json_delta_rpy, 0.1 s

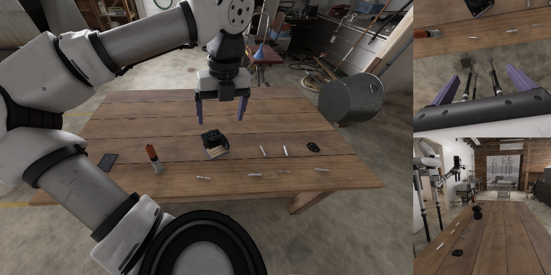R 556 -57 1209, -3 -1 -100, 8 -100 1, 98. Base. Camera 248 -4 1471, 67 -3 -75, -5 -100 0

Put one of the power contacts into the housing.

{"arm": {"position": {"x": 2.7, "y": -13.7, "z": -11.9}, "rotation": {"roll": -0.3, "pitch": 1.6, "yaw": 5.1}, "grip": 0.79}}
